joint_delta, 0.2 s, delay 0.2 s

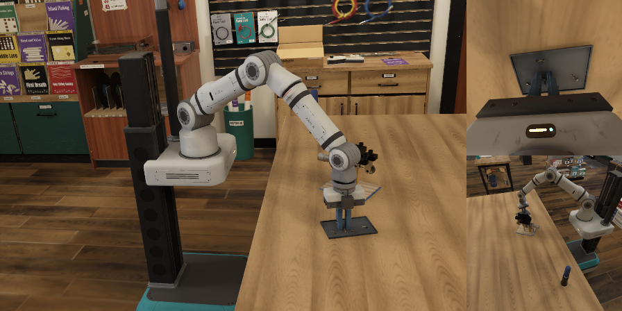R joints 35 55 78 0 47 40, 589 -369 15, 0 0 -100, 97 25 0, 11. Torso joints 455. Base. Camera 529 -1617 758, -19 91 -38, 98 18 -7

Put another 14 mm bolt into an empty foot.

R499501501500498501489
